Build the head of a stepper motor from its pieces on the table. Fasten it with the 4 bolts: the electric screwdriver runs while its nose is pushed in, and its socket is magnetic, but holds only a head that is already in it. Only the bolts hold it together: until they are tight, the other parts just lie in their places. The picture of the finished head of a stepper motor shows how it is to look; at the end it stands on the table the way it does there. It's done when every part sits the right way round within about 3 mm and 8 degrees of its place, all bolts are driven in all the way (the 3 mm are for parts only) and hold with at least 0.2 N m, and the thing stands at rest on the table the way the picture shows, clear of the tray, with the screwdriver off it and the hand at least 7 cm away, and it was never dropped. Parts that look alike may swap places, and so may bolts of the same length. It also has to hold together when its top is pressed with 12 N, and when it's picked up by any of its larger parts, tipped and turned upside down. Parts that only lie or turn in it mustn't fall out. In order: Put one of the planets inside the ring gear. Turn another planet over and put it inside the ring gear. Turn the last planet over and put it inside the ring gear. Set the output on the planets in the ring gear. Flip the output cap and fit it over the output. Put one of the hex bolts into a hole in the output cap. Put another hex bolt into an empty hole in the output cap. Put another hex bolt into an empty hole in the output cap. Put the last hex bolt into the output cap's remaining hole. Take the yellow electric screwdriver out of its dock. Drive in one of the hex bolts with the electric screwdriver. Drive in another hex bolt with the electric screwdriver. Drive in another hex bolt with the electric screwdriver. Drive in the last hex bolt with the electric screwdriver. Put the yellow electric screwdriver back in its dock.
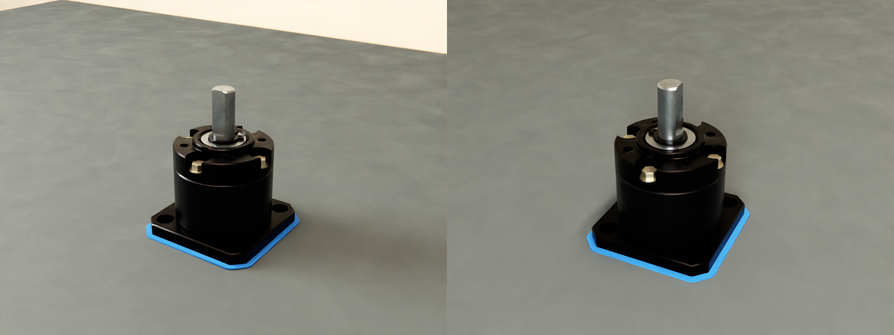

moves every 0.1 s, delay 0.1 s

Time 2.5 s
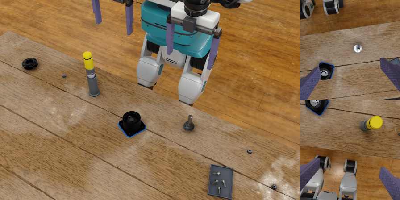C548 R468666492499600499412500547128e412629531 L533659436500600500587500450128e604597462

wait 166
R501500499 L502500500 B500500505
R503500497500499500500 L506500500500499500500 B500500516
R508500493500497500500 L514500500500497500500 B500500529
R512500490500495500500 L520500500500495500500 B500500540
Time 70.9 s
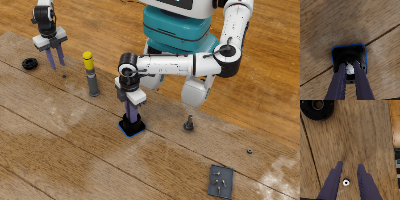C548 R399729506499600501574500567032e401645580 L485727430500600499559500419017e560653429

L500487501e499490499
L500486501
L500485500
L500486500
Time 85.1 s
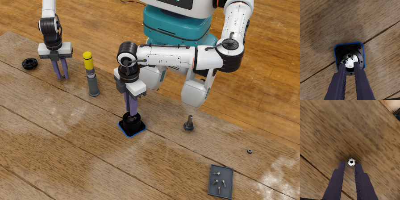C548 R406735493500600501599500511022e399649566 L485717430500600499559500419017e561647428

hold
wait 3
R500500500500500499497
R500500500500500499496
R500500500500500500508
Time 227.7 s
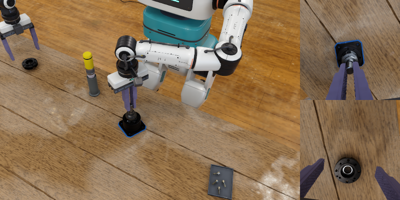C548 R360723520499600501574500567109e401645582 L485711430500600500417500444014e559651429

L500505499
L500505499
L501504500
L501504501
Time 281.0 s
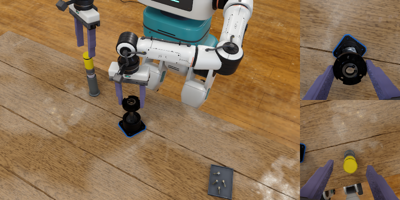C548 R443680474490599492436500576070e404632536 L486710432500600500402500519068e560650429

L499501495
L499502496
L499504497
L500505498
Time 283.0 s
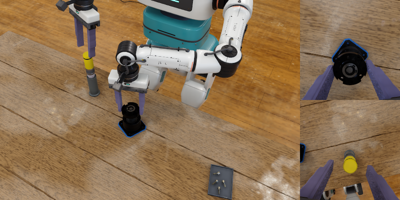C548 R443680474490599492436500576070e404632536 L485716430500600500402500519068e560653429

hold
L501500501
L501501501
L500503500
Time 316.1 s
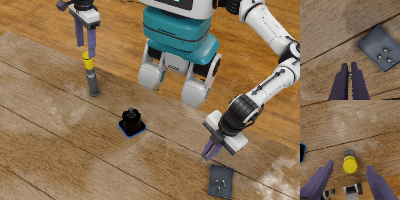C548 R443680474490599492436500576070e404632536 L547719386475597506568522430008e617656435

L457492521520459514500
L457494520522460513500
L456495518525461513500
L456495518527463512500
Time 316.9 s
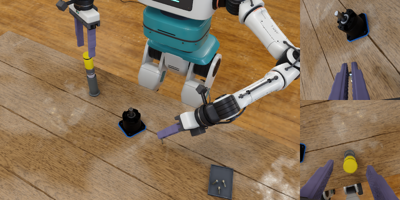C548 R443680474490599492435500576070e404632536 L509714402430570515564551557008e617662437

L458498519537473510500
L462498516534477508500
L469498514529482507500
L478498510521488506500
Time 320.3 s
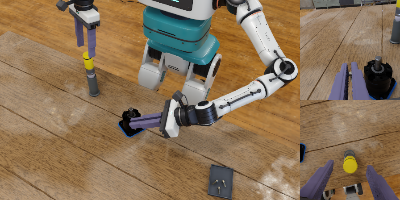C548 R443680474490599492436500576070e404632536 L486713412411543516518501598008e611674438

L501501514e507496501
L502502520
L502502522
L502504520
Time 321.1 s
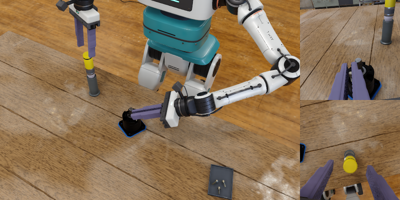C548 R443680474490599492436500576070e404632536 L486715424411543516518501598008e616673440

L499507500
L499505500
L499504500500500501500
L498504500
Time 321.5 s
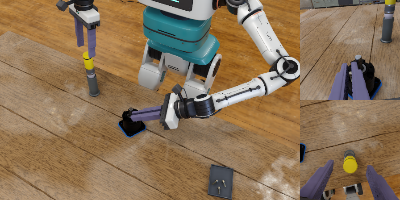C548 R443680474490599492435500576070e404632535 L486717424411543516518501598008e615674440

L498504500501500502500
L498504499501500502500
L498504499500500502500
L499503499500500502500
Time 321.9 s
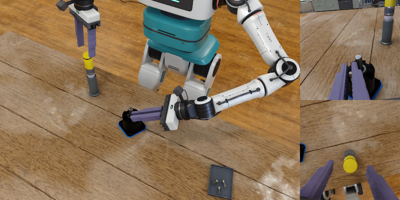C548 R443680474490599492435500576070e404632536 L486717424410540517519500598008e615676441

L499502499500500503500
L499501499500500504500
L499500499500499504500
L499500499500499504500
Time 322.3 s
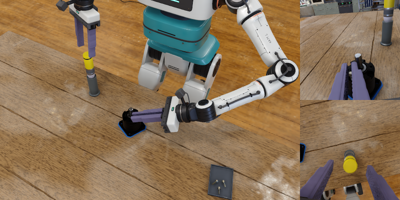C548 R443680474490599492435500576070e404632536 L486718423408536518519500598008e615679443

L499499499501500504500
L499499499501500504500
L500500499500500504500
L500500499500500504500
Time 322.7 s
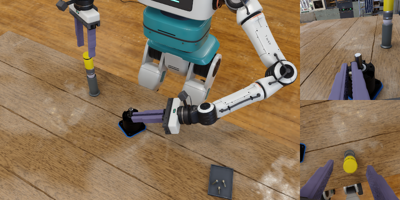C548 R443680474490599492436500576070e404632536 L487718423406531518519500598008e616682445

L500500499501500504500
L500499499501499504500
L500499499500499503500
L500500499500500503500
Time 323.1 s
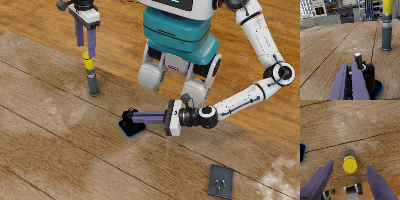C548 R443680474490599492436500576070e404632536 L487718423405525518519500598008e616686447

L500500499501500503500
L500500500501500503500
L500500500
hold
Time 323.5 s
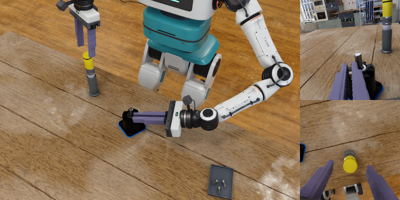C548 R443680474490599492436500576070e404632536 L487718423404521518519500598008e616688449

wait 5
L500501500
L500502500500499500505
hold
hold
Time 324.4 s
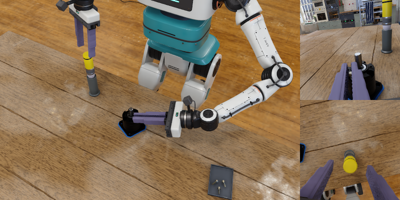C548 R443680474490599492435500576070e404632536 L487718423404520518518500598008e616688449

hold
hold
hold
hold
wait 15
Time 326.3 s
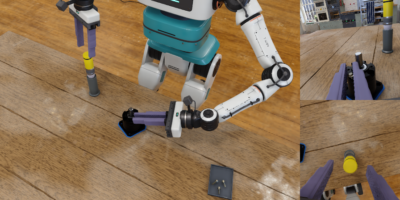C548 R443680474490599492436500576070e404632536 L487718423404520517518501598013e616688449

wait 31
L499498502
L499494502
L500487501
L501481498499500500500
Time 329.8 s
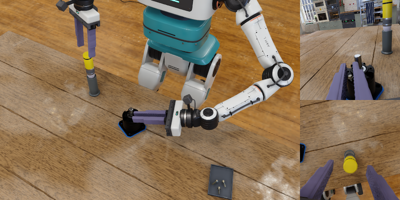C548 R443680474490599492436500576070e404632536 L487716424404520518518500598013e616688449

L504477495497501498500
L509477493495501496515
L517484489492502493500e512471490
L525494484488504489500
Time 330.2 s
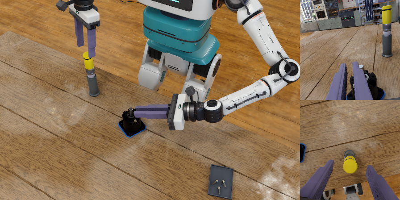C548 R443680474490599492436500576070e404632536 L490707421405526517519505598013e619681446

L534504477484506485500
L540510473481507482500
L544512469480509480500
L545513468481511480500
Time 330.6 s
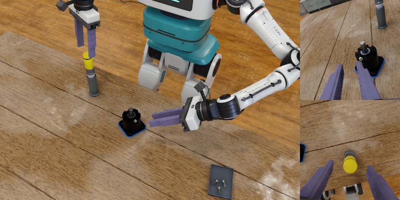C548 R443680474490599492435500576070e404632536 L506709411416552516532523592028e625668443

L546515468482512480500
L546516469483512479500
L545516470484513479500
L545515470485515479500e490489490
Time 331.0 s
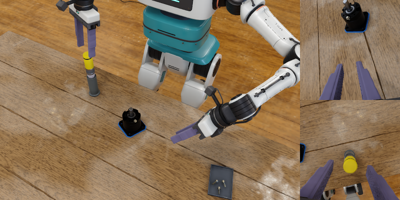C548 R443680474490599492436500576070e404632536 L526715397439578512556532576028e624661441

L546514470487516479500
L547513470488517478500
L546515470489517478500
L542516472491517479500
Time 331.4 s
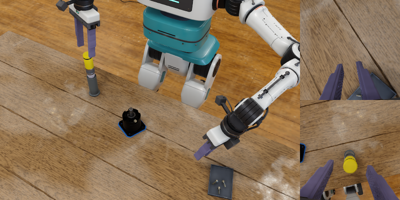C548 R443680474490599492436500576070e404633535 L547721385469595507581523554028e620658437

L536516475493516481500
L528515479494513484500
L519512486496509488500
L511508492498506492500
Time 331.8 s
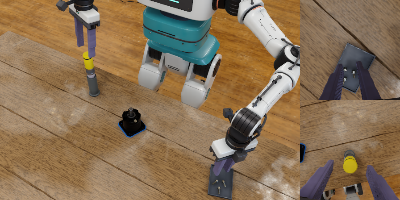C548 R443680474490599492435500576070e404633535 L562728375495600501594504534028e613657433

L505504496e496497498
hold
hold
hold
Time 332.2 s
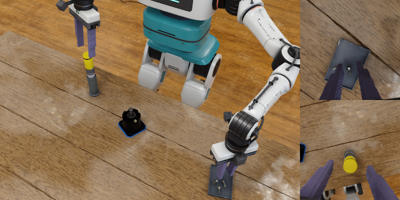C548 R443680474490599492435500576070e404632535 L564729373500600500595500531028e611656432

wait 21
L500501500500500500488
L499502501
L499504502
L500505502
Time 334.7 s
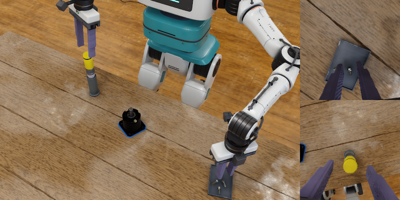C548 R443680474490599492435500576070e404632535 L564730374500600500595500531028e611657432

L501506502
L501506502
L501506503
L501507503500501500500
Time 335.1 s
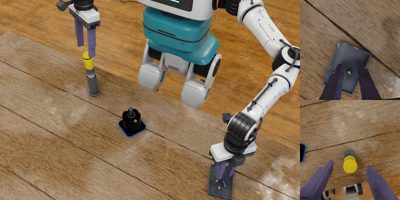C548 R443680474490599492435500576070e404632535 L564732374500600500595500531027e611658433

L501509501
L500509500
L499507500
L499504500
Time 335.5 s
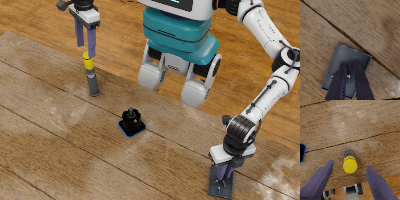C548 R443680474490599492436500576070e404632535 L564736375500600500595500530016e612659433

L498501499
L497500498
L497499497
L499500497
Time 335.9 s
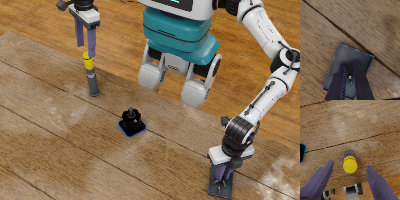C548 R443680474490599492436500576070e404632535 L563737374500600500595500530016e611659433

L500500498
L500500498
hold
hold
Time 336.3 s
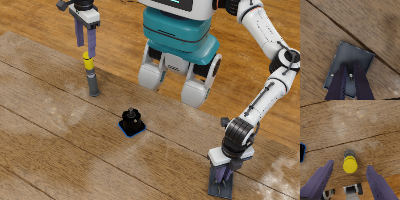C548 R443680474490599492436500576070e404632535 L563737373500600500595500530016e610660432

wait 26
L500500499
hold
L500500499500499500500
hold
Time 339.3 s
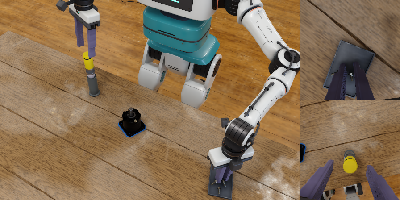C548 R443680474490599492436500576070e404632535 L563737373500600500595500530016e609660432

hold
L499500500
hold
hold
L500500500500500500494
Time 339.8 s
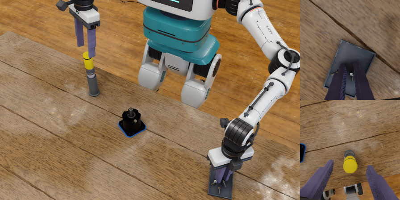C548 R443680474490599492436500576070e404632535 L563737373500600500595500531016e609660432

hold
L500500500500500500494
hold
L500500500500500500497
hold
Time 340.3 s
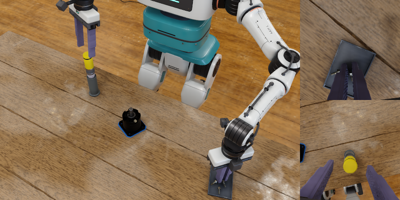C548 R443680474490599492436500576070e404632535 L563737373500600500595500531010e609660432

L500500500500500500497
hold
hold
hold
L500500500500500500497
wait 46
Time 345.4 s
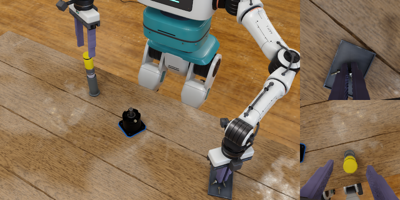C548 R443680474490599492436500576070e404632535 L563737373500600500595500531008e609660432

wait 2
L500499500
L501497500
L500493500
L498487502
L495480504501499502500
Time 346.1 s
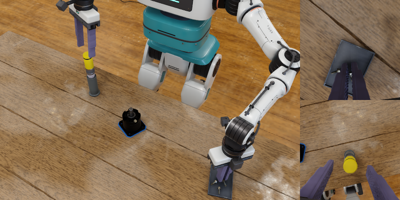C548 R443680474490599492436500576070e404632535 L563734373500600500595500531008e609659432

L491475509504498504500
L485474517507496506500
L475478527511494509500
L467482535514493511500e500498500
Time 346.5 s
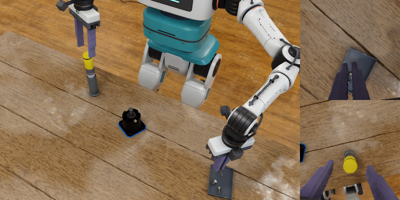C548 R443680474490599492436500576070e404632535 L557724379492599507594504535008e611656432

L463486541515493511500
L462488543516493512500
L462491544517493512500
L462492543518493512500
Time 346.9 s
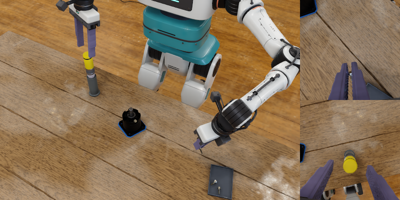C548 R443680474490599492436500576070e404632536 L541718396474593527588511547008e611657432

L461494542518493511500
L461495542518493511500e499512503
L461494542518493511500
L462494541518494510500
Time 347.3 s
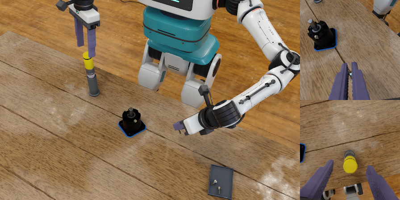C548 R443680474490599492436500576070e404632536 L524715415455577546580511559008e611663434

L461497542519495510500
L462498541519495510500
L467499536517496508500
L473498528513497506500e494514504
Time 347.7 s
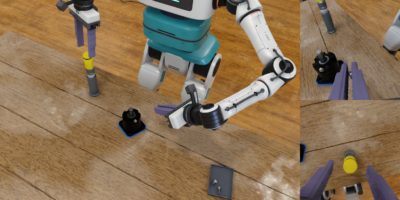C548 R443680474490599492436500576070e404632536 L507714433442555560574505567008e608671436

L481499519509498505500
L488499511506498503500
hold
L499500501
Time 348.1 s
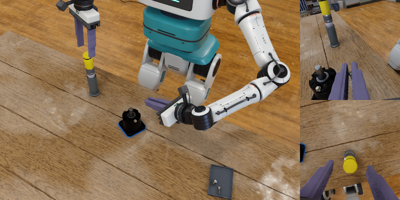C548 R443680474490599492436500576070e404632536 L499713440437543564572500570008e606676437

hold
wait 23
L498500499
L493500498
L488500495
